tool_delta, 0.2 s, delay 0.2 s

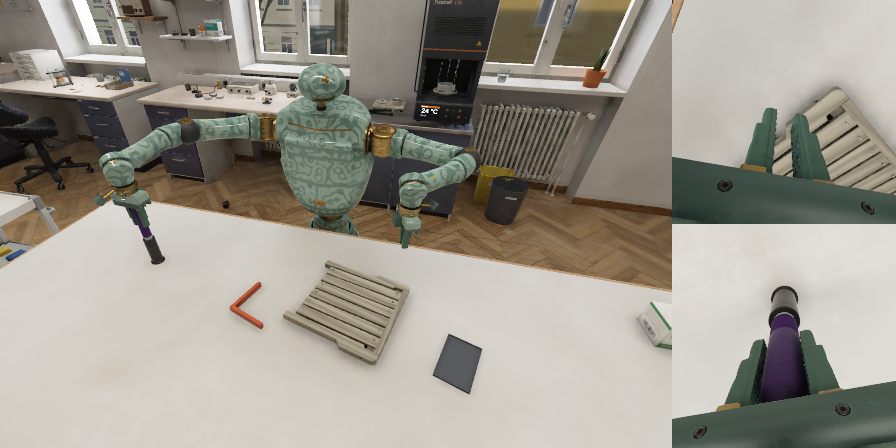R -671 644 904, 1 100 0, -95 1 31, 30. L 228 672 830, 0 100 0, 10 0 -99, 15. Base. Camera 823, 0 58 81, 100 0 0

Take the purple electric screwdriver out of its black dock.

R499501476499501500490 L500499500500500500485 B500500500
